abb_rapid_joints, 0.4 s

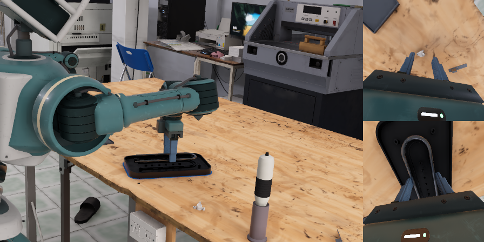R joints 96 15 -104 82 -83 79 -89, 493 -30 46, 0 0 -100, -42 -91 0, 59. L joints 84 76 -86 79 89 -88 35, 443 527 53, -1 -1 -100, -52 85 0, 44. Torso joints 268. Base. Camera -483 -1133 592, 65 71 -28, 75 -66 6
T_ROB_R: MoveAbsJ [96.1,14.9,-104.0,82.2,-82.7,79.2,-89.3], vmax, fine, tool0;
T_ROB_R: g_MoveTo 59.3;
T_ROB_L: MoveAbsJ [83.6,75.9,-86.0,79.2,89.3,-87.7,34.7], vmax, fine, tool0;
T_ROB_L: g_MoveTo 44.4;
Set_torso [268.3];
Set_base [0.0,0.0,0.0];

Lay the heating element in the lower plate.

T_ROB_R: g_MoveTo 48.0;
T_ROB_L: MoveAbsJ [82.6,75.9,-86.2,79.4,89.1,-86.3,34.9], vmax, fine, tool0;
